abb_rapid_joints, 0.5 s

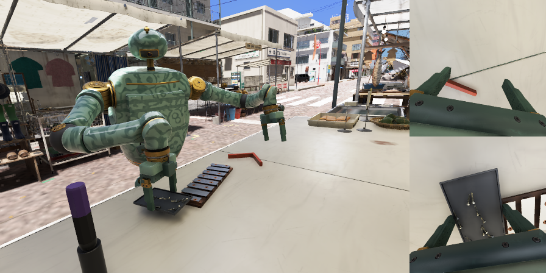R joints 77 31 -66 87 109 -121 63, 567 -175 50, 0 0 -100, -49 87 0, 96. L joints 49 67 -29 109 107 -114 -35, 504 411 103, 21 0 -98, 96 -18 20, 105. Torso joints 224. Base. Camera 1112 -370 374, -81 53 -25, 56 83 -5
T_ROB_R: MoveAbsJ [77.3,30.6,-66.0,87.0,108.9,-121.5,62.5], vmax, fine, tool0;
T_ROB_R: g_MoveTo 95.8;
T_ROB_L: MoveAbsJ [48.5,67.2,-28.9,108.5,106.5,-113.6,-34.7], vmax, fine, tool0;
T_ROB_L: g_MoveTo 104.5;
Set_torso [224.4];
Set_base [0.0,0.0,0.0];

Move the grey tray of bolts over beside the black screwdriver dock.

T_ROB_R: MoveAbsJ [76.3,43.3,-65.8,94.3,111.0,-118.2,75.8], vmax, fine, tool0;
T_ROB_R: g_MoveTo 85.6;
T_ROB_L: MoveAbsJ [48.4,67.3,-28.9,108.6,106.5,-113.5,-34.7], vmax, fine, tool0;
Set_base [0.0,-0.2,0.0];
